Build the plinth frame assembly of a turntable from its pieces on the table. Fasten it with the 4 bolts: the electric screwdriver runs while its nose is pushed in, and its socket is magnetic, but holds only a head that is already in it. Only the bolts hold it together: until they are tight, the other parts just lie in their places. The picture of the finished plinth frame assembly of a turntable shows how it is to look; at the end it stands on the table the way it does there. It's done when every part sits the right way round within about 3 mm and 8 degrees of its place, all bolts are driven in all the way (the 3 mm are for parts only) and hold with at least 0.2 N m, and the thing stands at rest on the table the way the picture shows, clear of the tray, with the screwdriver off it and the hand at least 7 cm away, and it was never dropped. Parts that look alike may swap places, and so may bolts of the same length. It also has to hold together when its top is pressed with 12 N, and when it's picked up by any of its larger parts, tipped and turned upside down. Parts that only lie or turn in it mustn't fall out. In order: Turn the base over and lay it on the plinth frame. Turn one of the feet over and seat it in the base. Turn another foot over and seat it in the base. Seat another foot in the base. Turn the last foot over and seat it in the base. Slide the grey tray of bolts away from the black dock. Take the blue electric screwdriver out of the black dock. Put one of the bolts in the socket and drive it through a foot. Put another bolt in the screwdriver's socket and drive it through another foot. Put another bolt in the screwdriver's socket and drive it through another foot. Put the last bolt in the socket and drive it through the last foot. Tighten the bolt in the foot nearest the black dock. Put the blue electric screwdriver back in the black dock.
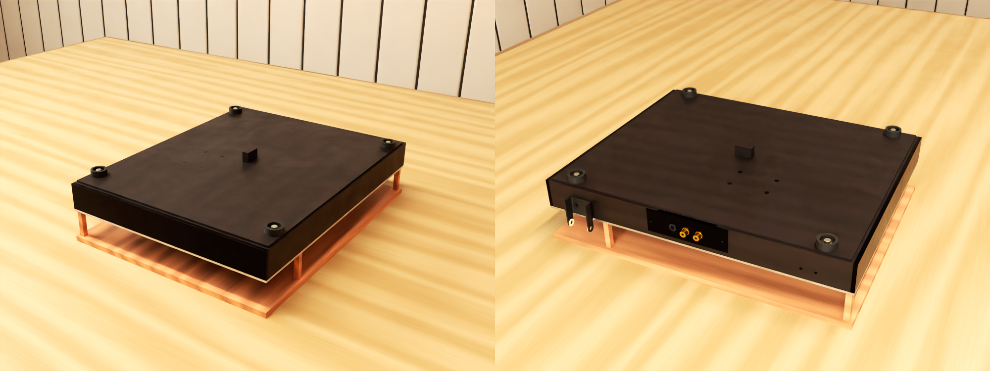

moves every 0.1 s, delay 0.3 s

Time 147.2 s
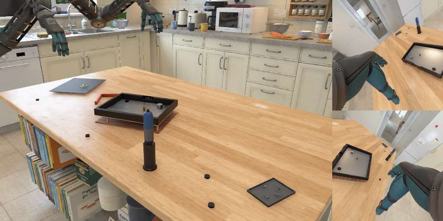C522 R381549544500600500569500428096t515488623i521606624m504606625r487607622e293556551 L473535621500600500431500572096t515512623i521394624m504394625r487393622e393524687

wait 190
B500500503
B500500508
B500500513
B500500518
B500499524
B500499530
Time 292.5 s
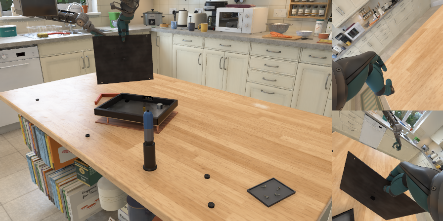C522 R441544603500600500460500592000t516543623i522555625m504555625r487554623e428475499 L382577738503600502413504451015t517475607i517432607m506457574r490459566e269510730

hold
hold
Re499505499
Le500499499
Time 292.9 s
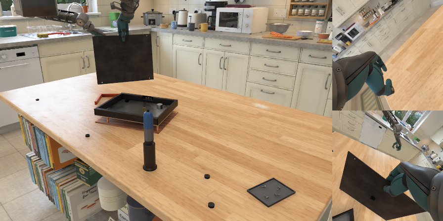C522 R441544603500600500460500592000t516543623i522555625m504555625r487554623e428476499 L382576738503600502413504451015t517475607i517432607m506457574r490459566e269510730

hold
hold
Re499506500
Le500499499
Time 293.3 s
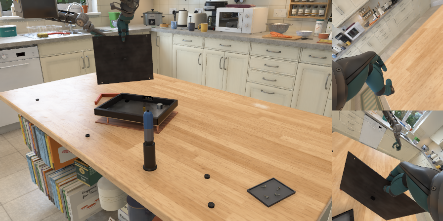C522 R441544604500600500460500592000t516543623i522555625m504555625r487554623e427477499 L382576738503600502413504451015t517475607i517432607m506457574r490459566e269511731

hold
Re500501500
Le500501498
Re499503500
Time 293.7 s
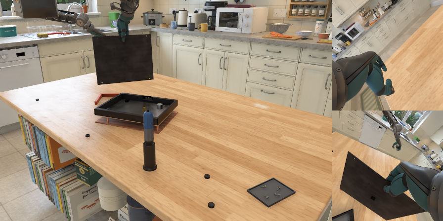C522 R441544604500600500460500592000t516543623i522555625m504555625r487554623e427478499 L382576738503600502413504451015t517475607i517432607m506457574r490459566e269511731

Le501496497
Re500505500
R500498500 Le500496497
Re500505500
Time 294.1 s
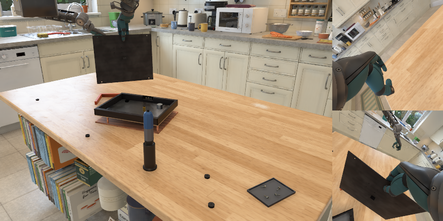C522 R441544604500600500460500592000t516543623i522555625m504555625r487554623e427477499 L382576738503600502413504451015t517475607i517432607m506457574r490459566e269510730

Le500496498
Re499505500
Le500496498
Re499505500
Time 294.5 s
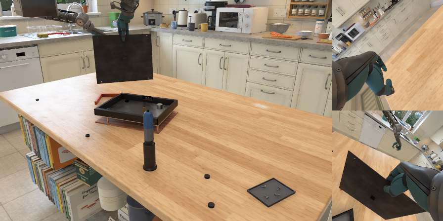C522 R441544604500600500460500592000t516543623i522555625m504555625r487554623e427477499 L382577738503600502413504451015t517475607i517432607m506457574r490459566e269510730

Le500497497
Re499505500
Le500496497
Re499505500
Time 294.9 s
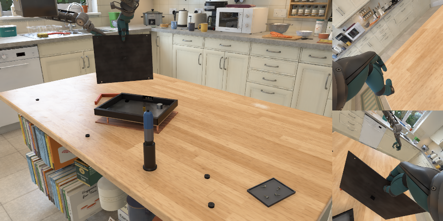C522 R441544604500600500460500592000t516543623i522555625m504555625r487554623e427477499 L382577738503600502413504451015t517475607i517432607m506457574r490459566e269510731

Le501496498
Ri498488495e499505500
Le500497497
Re499505500
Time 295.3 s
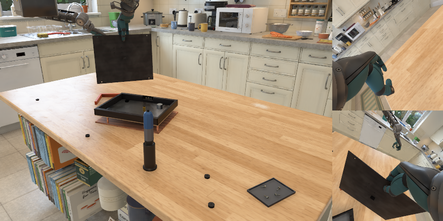C522 R441544604500600500460500592000t516543623i522555625m504555625r487554623e427477499 L382577738503600502413504451015t517475607i517432607m506457574r490459566e269510730

Rm501497499 Le500496498
Re499504500
Le500496498
Rm500498499e499505500
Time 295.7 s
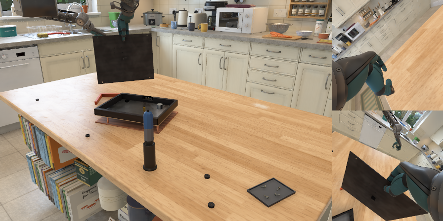C522 R441544604500600500460500592000t516544622i519556625m504555625r488553623e427478499 L382577738503600502413504451015t517475607i517432607m506457574r490459566e269510730

Le500497498
Re499505500
hold
hold
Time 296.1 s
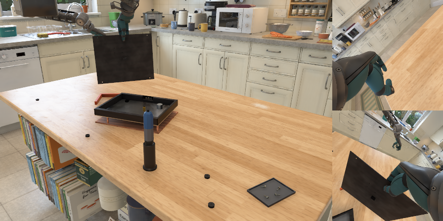C522 R441544604500600500460500592000t516544622i519556625m505555625r488553623e427478499 L382576738503600502413504451015t517475607i517432607m506457574r490459566e269510730

hold
hold
Rr500499500
hold
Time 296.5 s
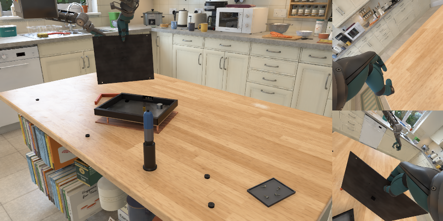C522 R441544603500600500460500592000t516544622i519556625m505555625r488553623e427479499 L382576738503600502413504451015t517475607i517432607m506457574r490459566e269511731

hold
hold
hold
hold
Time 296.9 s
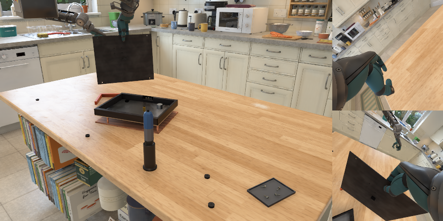C522 R441544604500600500460500592000t516544622i519556625m505555625r487554623e427479499 L382576738503600502413504451015t517475607i517432607m506457574r490459566e269511731

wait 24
Rr500499500
hold
hold
Rr500500499
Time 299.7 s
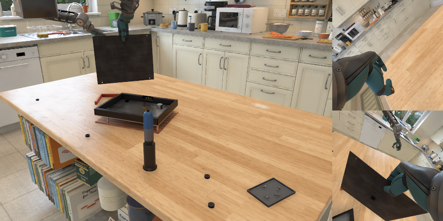C522 R441544604500600500460500592000t516544622i519556625m505555625r487554623e427479499 L382576738503600502413504451015t517475607i517432607m506457574r490459566e269511731

hold
Rr500499499
Rr500497499
hold
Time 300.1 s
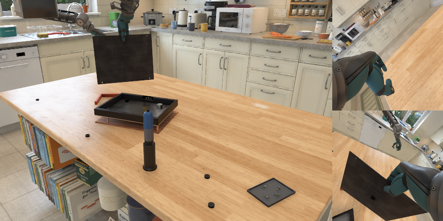C522 R441544604500600500460500592000t516544622i519556625m505555625r487554623e427479499 L382576738503600502413504451015t517475607i517432607m506457574r490459566e269511731

hold
Rr500499500
hold
hold
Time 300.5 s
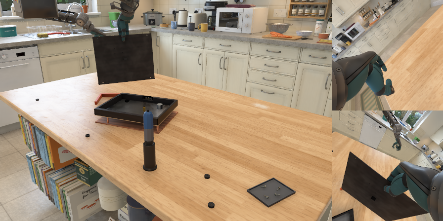C522 R441544604500600500460500592000t516544622i519556625m505555625r487553623e427479499 L382576738503600502413504451015t517475607i517432607m506457574r490459566e269511731

hold
Ri501487495r500499500
hold
hold
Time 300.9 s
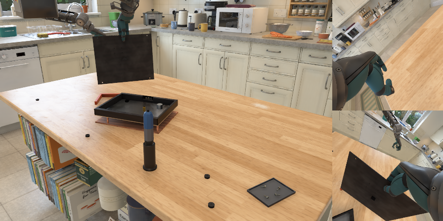C522 R441544604500600500460500592000t516544622i519556625m505555625r487554623e427479499 L382576738503600502413504451015t517475607i517432607m506457574r490459566e269511731

hold
Rr501499499
hold
Rr501498499
